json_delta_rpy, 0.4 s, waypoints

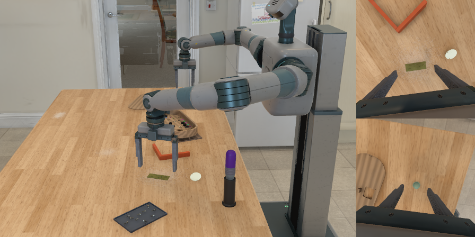R 454 -622 825, 0 1 -100, -100 0 0, 80. L 603 336 812, -1 1 -100, -94 33 1, 128. Base. Camera 562 1777 1562, -3 -93 -36, -100 3 -1

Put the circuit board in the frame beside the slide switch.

{"right": {"position": {"x": 0.1, "y": 0.0, "z": -0.1}}, "left": {"position": {"x": -1.8, "y": -2.0, "z": -24.1}, "rotation": {"roll": -0.3, "pitch": -0.3, "yaw": 0.0}, "grip": 0.73}, "base": {"forward": 0.2, "left": 0.0, "turn_left": 0.0}}
